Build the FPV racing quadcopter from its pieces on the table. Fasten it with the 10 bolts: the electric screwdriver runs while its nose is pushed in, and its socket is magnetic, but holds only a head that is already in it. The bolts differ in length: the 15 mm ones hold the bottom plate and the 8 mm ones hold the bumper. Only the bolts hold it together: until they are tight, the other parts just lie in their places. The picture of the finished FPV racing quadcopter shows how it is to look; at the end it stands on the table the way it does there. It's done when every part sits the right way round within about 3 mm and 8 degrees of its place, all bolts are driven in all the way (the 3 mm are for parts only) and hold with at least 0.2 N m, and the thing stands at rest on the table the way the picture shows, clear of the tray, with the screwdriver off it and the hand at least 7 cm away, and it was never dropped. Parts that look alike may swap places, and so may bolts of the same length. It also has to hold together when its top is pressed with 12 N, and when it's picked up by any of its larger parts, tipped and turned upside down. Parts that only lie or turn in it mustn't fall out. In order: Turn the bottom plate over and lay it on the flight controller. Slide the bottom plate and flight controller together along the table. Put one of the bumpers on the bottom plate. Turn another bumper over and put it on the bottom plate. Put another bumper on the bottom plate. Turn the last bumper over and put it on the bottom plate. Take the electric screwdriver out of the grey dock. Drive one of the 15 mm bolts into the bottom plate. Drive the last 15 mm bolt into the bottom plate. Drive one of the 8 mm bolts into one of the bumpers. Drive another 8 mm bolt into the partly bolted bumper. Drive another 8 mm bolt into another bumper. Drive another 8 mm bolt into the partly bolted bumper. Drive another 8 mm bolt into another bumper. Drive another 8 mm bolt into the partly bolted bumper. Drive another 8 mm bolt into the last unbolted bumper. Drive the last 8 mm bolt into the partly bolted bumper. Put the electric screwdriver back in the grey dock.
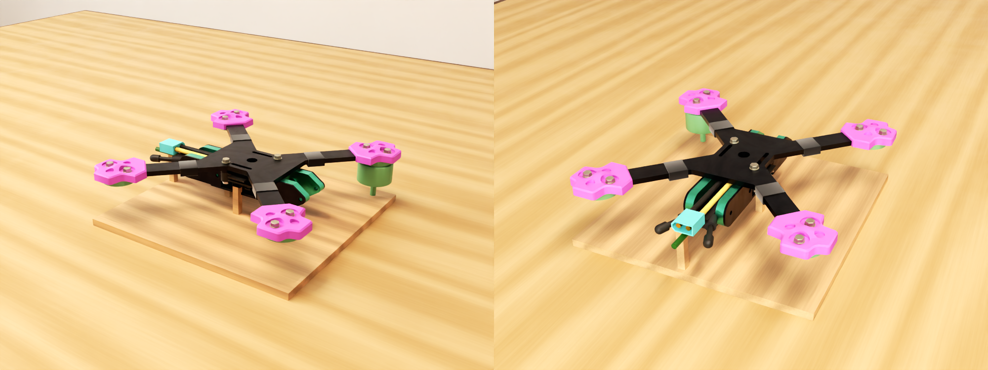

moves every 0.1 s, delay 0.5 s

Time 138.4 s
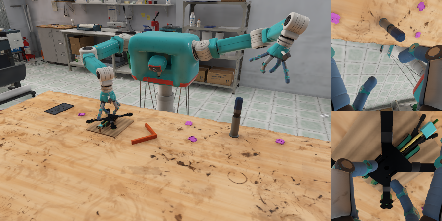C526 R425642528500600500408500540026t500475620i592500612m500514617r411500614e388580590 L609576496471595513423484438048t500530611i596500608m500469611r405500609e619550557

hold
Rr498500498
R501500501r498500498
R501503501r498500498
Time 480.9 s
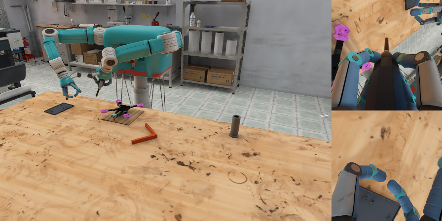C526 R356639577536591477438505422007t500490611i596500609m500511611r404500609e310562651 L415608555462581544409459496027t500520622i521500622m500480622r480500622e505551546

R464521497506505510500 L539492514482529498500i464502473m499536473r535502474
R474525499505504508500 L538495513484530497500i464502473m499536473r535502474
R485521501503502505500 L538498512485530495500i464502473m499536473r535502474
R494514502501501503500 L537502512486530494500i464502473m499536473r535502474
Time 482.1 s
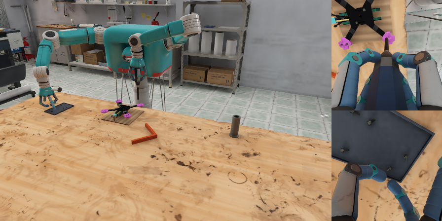C526 R322654575503600497425500434007t500490611i596500609m500511611r404500609e315566640 L461608568498600502476498597027t500520622i521500622m500480622r480500622e529534552

Li464502473m499536473r535502474
Li464502473m499536473r535502474
Li464502473m499536473r535502474
Li464502473m499536474r535502475
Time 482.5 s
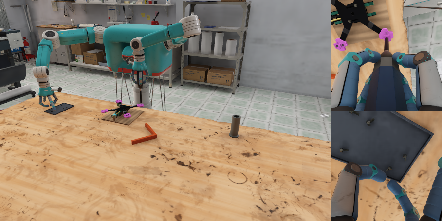C526 R322654575503600497425500434007t500490611i596500609m500511611r404500609e315565640 L463613569500600499482501598027t500520622i521500622m500480622r480500622e529535551

Li464502473m499536474r535502475
Li464502473m499536473r535502474
Li464502473m499536473r535502474
Li464502473m499536473r535502474
Li464502473m499536474r535502475
Li464502473m499536474r535502475
Li464502473m499536473r535502474
Li464502473m499536473r535502474
Li464502473m499536473r535502474
Li464502473m499536474r535502475
Li464502473m499536474r535502475
Li464502473m499536473r535502474
Li464502473m499536473r535502474
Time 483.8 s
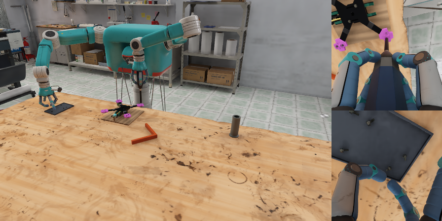C526 R322654575503600497425500434007t500490611i596500609m500511611r404500609e315565640 L463613569500600500482500598027t500520622i521500622m500480622r480500622e529535551

Li464502473m499536473r535502474
Li464502473m499536474r535502475
Li464502473m499536474r535502475
Li464502473m499536473r535502474
Li464502473m499536473r535502474
Li464502473m499536473r535502474
Li464502473m499536474r535502475
Li464502473m499536474r535502475
Li464502473m499536473r535502474
Li464502473m499536473r535502474
Li464502473m499536473r535502474
Li464502473m499536474r535502475
Li464502473m499536474r535502475
Li464502473m499536474r535502475
L501497501i464502473m499536473r535502474
L502497500i464502473m499536473r535502474
L502498500i464502473m499536473r535502474
L502498500500500499500i464502473m499536474r535502475
L502498501i464502473m499536474r535502475
Li464502473m499536474r535502475
Li464502473m499536473r535502474
Li464502473m499536473r535502474
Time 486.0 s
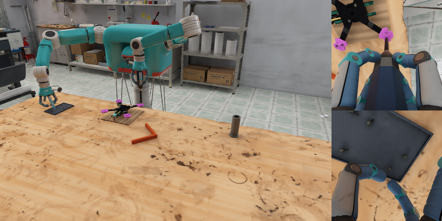C526 R322654575503600497425500434007t500490611i596500609m500511611r404500609e315565640 L463613568500600500482500598027t500520622i521500622m500480622r480500622e529535551

Li464502473m499536473r535502474
Li464502473m499536474r535502475
Li464502473m499536474r535502475
Li464502473m499536474r535502475
Li464502473m499536473r535502474
Li464502473m499536473r535502474
Li464502473m499536474r535502475
Li464502473m499536474r535502475
Li464502473m499536474r535502475
Li464502473m499536473r535502474
Li464502473m499536473r535502474
Li464502473m499536473r535502474
R500500501 L501500501i464502473m499536474r535502475
R500504501500499500500 L501503500i464502473m499536474r535502475
R500508500500498500500 L500503501i464502473m499536474r535502475
R499510500500498500500 L500500501i464502473m499536473r535502474
R499509500 Li464502473m499536473r535502474
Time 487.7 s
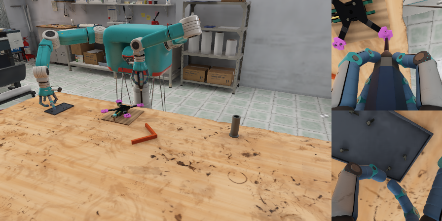C526 R322654575503600497425500434007t500490611i596500609m500511611r404500609e315565640 L464613568501600500482500598027t500520622i521500622m500480622r480500622e530536551

R501508501500499500500 Li464502473m499536474r535502475
R501505501 Li464502473m499536474r535502475
R500503501 Li464502473m499536474r535502475
Li464502473m499536474r535502475
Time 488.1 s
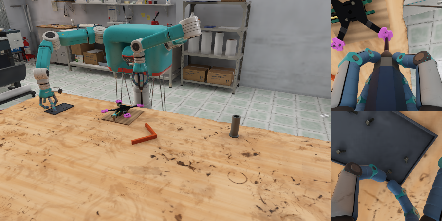C526 R322657575503600497427500432007t500490611i596500609m500511611r404500609e315566639 L464615568501600500482500598027t500520622i521500622m500480622r480500622e529537551

Li464502473m499536474r535502475
Li464502473m499536474r535502475
Li464502473m499536474r535502475
Li464502473m499536474r535502475
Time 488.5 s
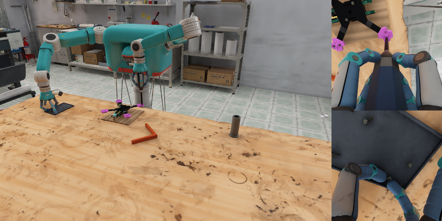C526 R322660575503600497427500431006t500490611i596500609m500510611r404500609e316569638 L464615568501600500482500598027t500520622i521500622m500480622r480500622e529537551

Li464502473m499536474r535502475
L500498501i464502473m499536474r535502475
L500500501i464502473m499536474r535502475
Rt500505500m500495500 L500501501i464502473m499536474r535502475
L500502500i464502473m499536474r535502475
Rt500505500 L500503500i464502473m499536474r535502475
L500504501i464502473m499536474r535502475
Rt500501499i498500502m500498498r501500501 L500504501i464502473m499536474r535502475
Ri496500504r503500502 L501505501i464502473m499536474r535502475
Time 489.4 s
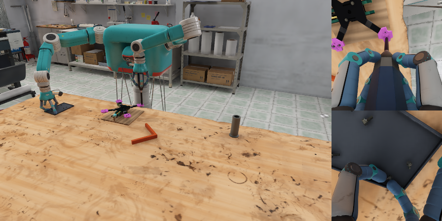C526 R322660575503600497427500431006t500490611i596500609m500510611r404500609e316569638 L464616568500600500482501598027t500520622i521500622m500480622r480500622e529537550

Ri495500504r504500503 L501505500i464502473m499536474r535502475
Rr504500503 Li464502474m499536474r535502475
Rr505500504 Li464502474m499536474r535502475
Ri496500503 Li464502474m499536474r535502475
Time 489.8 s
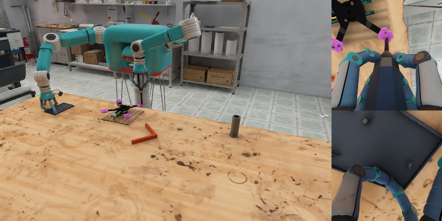C526 R322660575503600497427500431000t500495611i596500609m500506611r404500609e316569638 L464617568501600499482501598027t500520622i521500622m500480622r480500622e529538550

Ri495500503r505500504 Li464502474m499536474r535502475
Rr505500504 Li464502474m499536474r535502475
Rt500502498i496500503m500495497 Li464502474m499536474r535502475
R500497501t500505496m500491494 Li464502474m499536474r535502475
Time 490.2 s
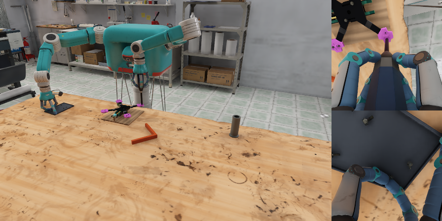C526 R322661575503600497427500431000t500495610i591500612m500506610r407500611e316569638 L464617568501600499482501598027t500520622i520500622m500480622r480500622e529538550

R500494501t500506495i496500503m500490492r505500504 Li464502474m499536474r535502475
R501489500t500507495i494500504m500489492r505500504 Li464502474m499536474r535502475
R501486500i494500504m500488491r506500504 Li464502474m499536474r535502475
R500488500t500508494i494500503m500488490 L501503501i464502473m499536473r535502474
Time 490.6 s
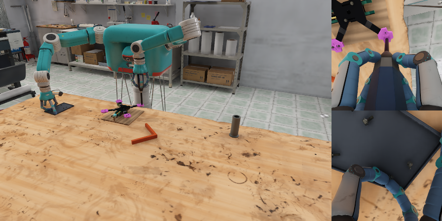C526 R322661575503600497427500431000t500495610i590500613m500506610r407500611e316569638 L464617568501600499482501598027t500520622i520500622m500480622r480500622e529538550

R500492500t500509493i494500503m500486489 Li464502473m499536473r535502474
R500495500i494500503r505500503 Li464502474m499536474r535502475
Rr505500503 Li464502473m499536474r535502475
Ri496500502m500486488r505500503 Li464502473m499536474r535502475
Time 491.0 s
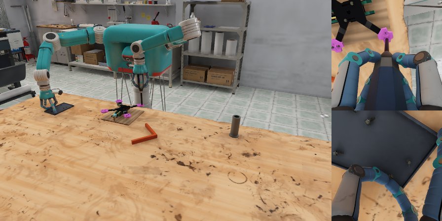C526 R322657575503600497427500431000t500495610i586500616m500506611r412500616e315567639 L464617568501600500482501598027t500520622i520500622m500480622r480500622e529538550

Ri496500502 Li464502473m499536474r535502475
Rr502500501 Li464502473m499536474r535502475
Li464502473m499536474r535502475
Rr501500501 Li464502473m499536474r535502475
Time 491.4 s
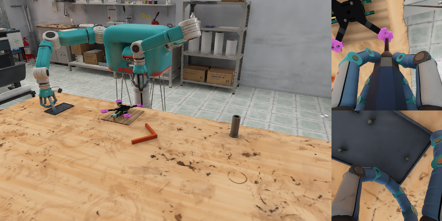C526 R322655575503600498427501431000t500495611i580500619m500506611r417500618e315566640 L464617568501600499482501598027t500520622i520500622m500480622r480500622e529538550

Rr502500501 Li464502473m499536474r535502475
Rr501500500 Li464502474m499536474r535502475
Rr499500499 Li464502474m499536474r535502475
Rr500500499 Li464502473m499536474r535502475
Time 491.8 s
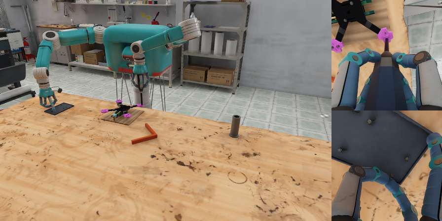C526 R322655575503600497427500431000t500495611i576500621m500506611r421500621e315566640 L464617568501600499482501598027t500520622i520500622m500480622r480500622e529538550

Rr502500501 Li464502473m499536474r535502475
Li464502473m499536474r535502475
Li464502473m499536473r535502474
Li464502473m499536473r535502474
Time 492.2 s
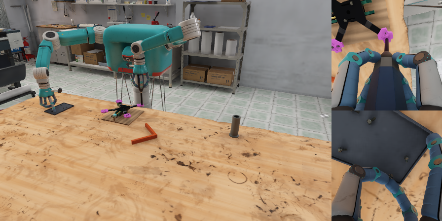C526 R322655575503600497427500431000t500495611i576500622m500506611r423500621e315566640 L464617568501600499481501598027t500520622i521500622m500480622r480500622e529538550

Rr501500500 Li464502473m499536474r535502475
Li464502473m499536474r535502475
Li464502473m499536474r535502475
Li464502473m499536473r535502474
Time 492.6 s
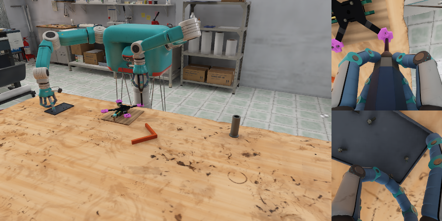C526 R322655575503600497427500431000t500495611i576500622m500506611r424500622e315566640 L464617568501600499482501598027t500520622i521500622m500480622r480500622e529538550

Li464502473m499536473r535502474
Li464502473m499536474r535502475
Li464502473m499536474r535502475
Li464502473m499536474r535502475
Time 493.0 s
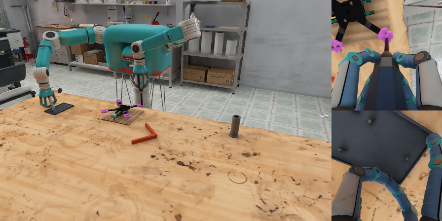C526 R322655575503600497427500431000t500495611i576500622m500506611r425500622e315566640 L464617568501600499482501598027t500520622i521500622m500480622r480500622e529538550

Li464502473m499536473r535502474
Li464502473m499536473r535502474
Li464502474m499536474r535502475
Li464502473m499536474r535502475
Li464502473m499536474r535502475
Li464502473m499536473r535502474
Li464502473m499536473r535502474
Li464502474m499536474r535502475
Li464502473m499536474r535502475
Li464502473m499536474r535502475
Li464502473m499536473r535502474
Li464502473m499536473r535502474
Li464502474m499536474r535502475
Li464502473m499536474r535502475
Li464502473m499536474r535502475
Li464502473m499536473r535502474
Li464502473m499536473r535502474
Li464502474m499536474r535502475
Li464502473m499536474r535502475
Li464502473m499536474r535502475
Li464502473m499536473r535502474
Li464502473m499536473r535502474
Li464502474m499536474r535502475
Li464502473m499536474r535502475
Li464502473m499536474r535502475
Li464502473m499536473r535502474
Li464502473m499536473r535502474
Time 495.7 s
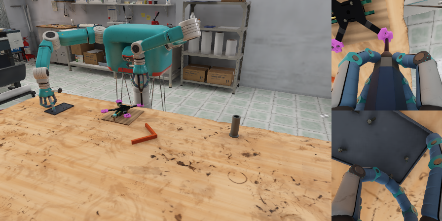C526 R322655575503600497427500431000t500495611i576500622m500506611r425500622e315566640 L464617568501600499482501598027t500520622i521500622m500480622r480500622e529538550

Li464502474m499536474r535502475
R501497500 Li464502473m499536474r535502475
R502491501 L502499500501500501500i464502473m499536474r535502475
R505484501499499499500 L504496500501500503500i464502473m499536473r535502474
R514474501497498496500 L509496498502500507500i464502473m499536473r535502474
R526468502495497492500 L513498497504500510500i464502473m499536473r535502474
R538471503493495489500 L516500495506500513500i464502473m499536474r535502475
R548478504491494487500 L517501494506500515500i464502473m499536474r535502475
R552487506489494485500e495498514 L516502494505500514500i464502473m499536474r535502475
R554493506488494485500 L514502495505500512500t500475485i464502473m499536474r535502475
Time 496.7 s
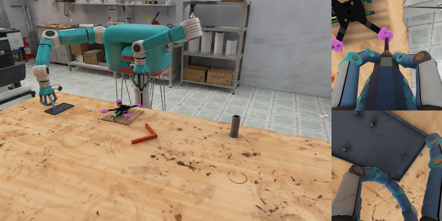C526 R323651575504600496428501431000t500495611i576500622m500506611r425500622e314564641 L465616568498600501482499598027t500520622i521500622m500480622r480500622e531538550

R554499506487493485500 L510501497504500509500i464502473m499536474r535502475
R554502506488493485500 L506499498502500505500i464502473m499536473r535502474
R552500506488494485500m500486487 L503496499i464502473m499536473r535502474
R549500507488495486500e499515502 L502493500i464502473m499536473r535502474
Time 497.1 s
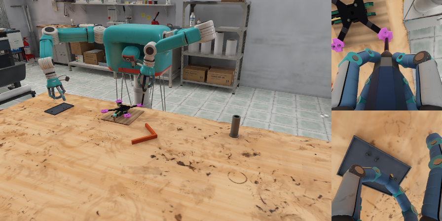C526 R341641576522597486434504425000t500495611i576500622m500506611r425500622e312560647 L471617566478597508483488598027t500520622i521500622m500480622r480500622e549541556

R538498505490496490500 L500490500501500501500i464502473m499536473r535502474
R525496503493497493500 L496488500i464502473m499536473r535502474
R513495501 L485486496503500501500i464502473m499536473r535502474
L473488494505499502500i464502473m499536474r535502475e477497484
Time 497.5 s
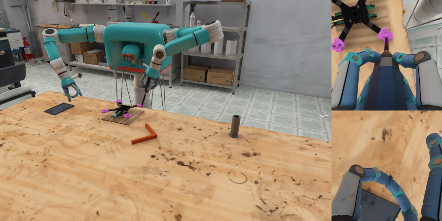C526 R365640578544586472442503418000t500495611i576500622m500506611r425500622e310564651 L474618564468594513485482597027t500520622i521500622m500480622r480500622e559543562

L463489490507499503500i464502473m499536474r535502475
L456492488509498503500i464502473m499536473r535502474
L453495489510498503500i464501473m499536473r535502474
L452496489510498503500i464501473m499536473r535502474
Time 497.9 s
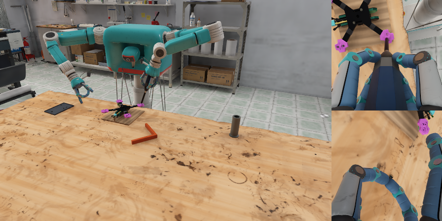C526 R380640579557574465447500415000t500495611i576500622m500506611r425500622e310569651 L472614563467593515485479597027t500520622i521500622m500480622r480500622e558543562

L453496490510498503500i464501473m499536473r535502474
L453495490509498504500i464501473m499536473r535502474e459513487
L453495490509498504500i464501473m499536473r535502474
L451494490510499503500i464501473m499536473r535502474
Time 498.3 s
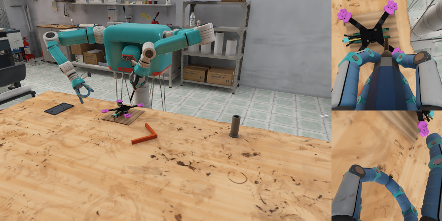C526 R380640579557574465447500415000t500495611i576500622m500506611r425500622e310569651 L456612559463590524484468593027t500520622i521500622m500480622r480500622e548544555

L451495490510499503500i464501473m499536473r535502474
L452497491510498503500i464501473m499536473r535502474
L454497491509498503500i464501473m499536473r535502474
L455498491509498503500i464501473m499536473r535502474
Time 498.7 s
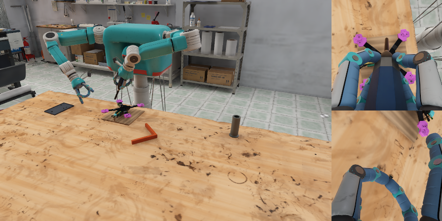C526 R380640579557575465447500415000t500495611i576500622m500506611r425500622e310569651 L433611554457582538483452586027t500520622i521500622m500480622r480500622e525552546

L463501497507499502500i464501473m499536473r535502474
L474503505505499501500i464501473m499536473r535502474
L488503514503499501500i464501473m499536473r535501474e491503502
L498504520i464501473m499536473r535501474
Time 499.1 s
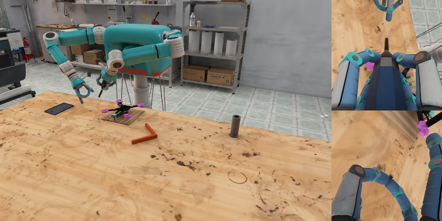C526 R380640579557575465447500415000t500495611i576500622m500506611r425500622e310569651 L412610550454574549484439577027t500520622i521500622m500480622r480500622e505561545

L503504518i464501473m499536473r535501474
L503503513i464501473m499536473r535501474
L503501507i464501473m499536473r535501474
Li464501473m499536473r535501474
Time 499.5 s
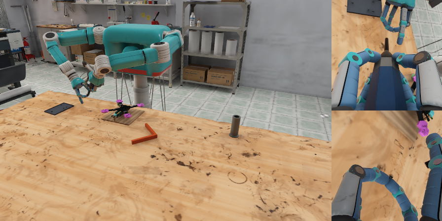C526 R380640579557575465447500415000t500495611i576500622m500506611r425500622e310569651 L400611550452568555484432571027t500520622i521500622m500480622r480500622e493565548

Li464501473m499536473r535501474
Li464501473m499536473r535501474
Li464501473m499536473r535501474
Li464501473m499536473r535501474
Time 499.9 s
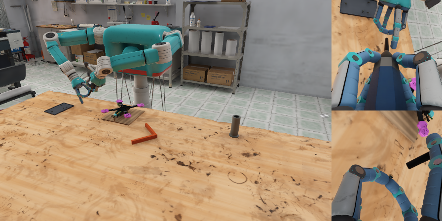C526 R380640579557575465447500415000t500495611i576500622m500506611r425500622e310569651 L400614557451568555484431571027t500520622i521500622m500480622r480500622e495566547

Li464501473m499536473r535501474
Li464501473m499536473r535501474
Li464501473m499536473r535501474
Li464501473m499536473r535501474
Li464501473m499536473r535501474
Li464501473m499536473r535501474
Li464501473m499536473r535501474
Li464501473m499536473r535501474
Li464501473m499536473r535501474
Li464501473m499536473r535501474
Li464501473m499536474r535501475
Li464501473m499536474r535501475
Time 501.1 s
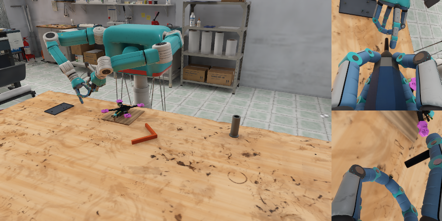C526 R380640579557574465447500415000t500495611i576500622m500506611r425500622e310569651 L400614557451568555484431571027t500520622i521500622m500480622r480500622e495566547

Li464501473m499536473r535501474
Li464501473m499536473r535501474
R504497497 Li464501473m499536473r535501474
R507495494 Li464501473m499536473r535501474
R509494492 Li464501473m499536473r535501474
R509495492 Li464501473m499536473r535501474
R506495495 Li464501473m499536473r535501474
R503496498 Li464501473m499536473r535501474
R502496500 Li464501473m499536473r535501474
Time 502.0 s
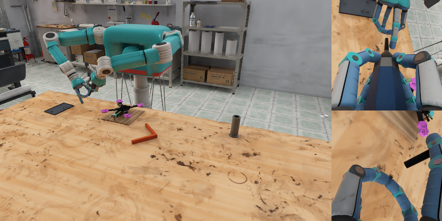C526 R381639578557574465447500415000t500495611i576500622m500506611r425500622e311569649 L400614557451568555484431571027t500520622i521500622m500480622r480500622e495566547

R502497500 Li464501473m499536474r535501475
Li464501473m499536474r535501475
Li464501473m499536473r535501474
Li464501473m499536473r535501474
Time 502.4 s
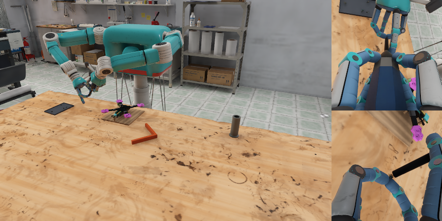C526 R383638575557575465447500415000t500495611i576500622m500506611r425500622e312569647 L400614557451568555484431571027t500520622i521500622m500480622r480500622e495566547

Li464501473m499536473r535501474
Li464501473m499536474r535501475
Li464501473m499536474r535501475
Li464501473m499536473r535501474
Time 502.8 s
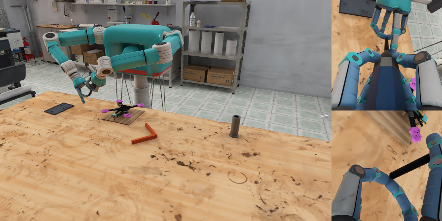C526 R384637575557575465447500415000t500495611i576500622m500506611r425500622e312569646 L400614557451568555484432571027t500520622i521500622m500480622r480500622e495566547

Li464501473m499536473r535501474
Li464501473m499536473r535501474
Li464501473m499536474r535501475
Li464501473m499536474r535501475
Li464501473m499536473r535501474
Rt500510491m500483484r499500500 Li464501473m499536473r535501474
Rt500515486i501500500m500477475 L500498501i464501473m499536473r535501474
Rt500516485m500476474 Li464501473m499536474r535501475
L500499502i464501473m499536473r535501474
Ri499500500m500476473r501500500 L500499502502498498500i464501473m499536473r535501474
L500499503510486488500i464501473m499536473r535501474
L500498503519472477500i464501473m499536474r535501475
L500498503524465472500i464501473m499536474r535501475
L500498502526464471500i464501473m499536474r535501475
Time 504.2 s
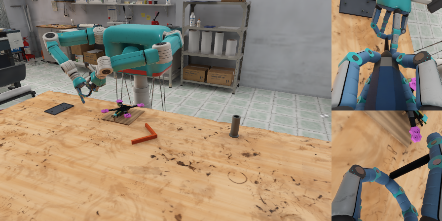C526 R384637575557575465447500415000t500495611i577500621m500506611r424500622e312569646 L400614557451568555484432571027t500520622i521500622m500480622r480500622e495566547

L500498501527463470500i464501473m499536474r535501475
L500498502527463470500i464501473m499536474r535501475e493483503
L500498502526464470500i464501473m499536474r535501475
L499498502525465471500i464501473m499536474r535501475
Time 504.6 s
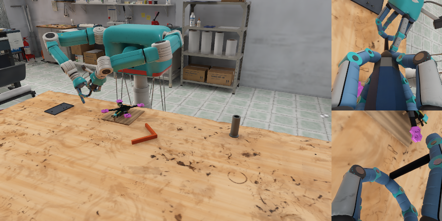C526 R384638575557575465447501415000t500495611i575500622m500506611r425500622e312569646 L400614557451568554452427549027t500520622i521500622m500480622r480500622e495563547

L500500502525465471500i464501473m499536474r535501475
L500497500521470475500i464501473m499536474r535501475
L500497501505494495500i464501473m499536474r535501475
L501498502488518515500i464501473m499536474r535501475
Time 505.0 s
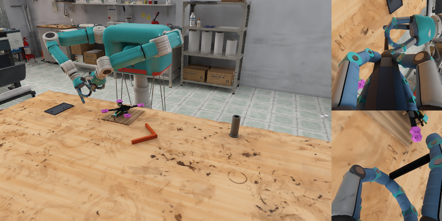C526 R384637575557574465447500415000t500495611i575500622m500506611r425500622e312567646 L400613557451568555413456477027t500520622i521500622m500480622r480500622e492555548

L501498501487518515500i464501473m499536474r535501475
L500498501495508507500i464501473m499536474r535501475
L500498501499502502500i464501473m499536474r535501475
Li464501473m499536474r535501475
